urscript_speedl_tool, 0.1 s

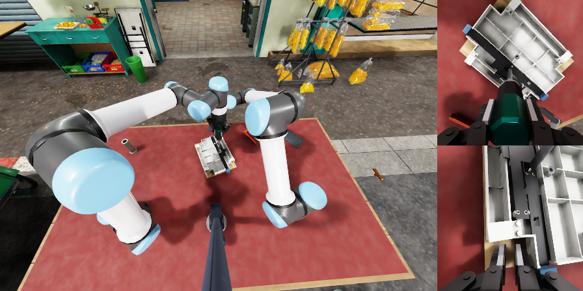R -2 817 639, -8 82 -56, -91 -29 -29, 10. L 2 622 517, 1 100 -3, -90 2 44, 33. Camera 852, 0 83 56, 100 0 0

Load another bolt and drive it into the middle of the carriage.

speedl(in_tool([0.000, 0.000, 0.000, 0.00, 0.00, 0.00]), a=5) # right
rq_move(225) # right
speedl(in_tool([-0.002, -0.004, 0.005, 0.00, 0.00, 0.00]), a=5) # left
rq_move(254) # left
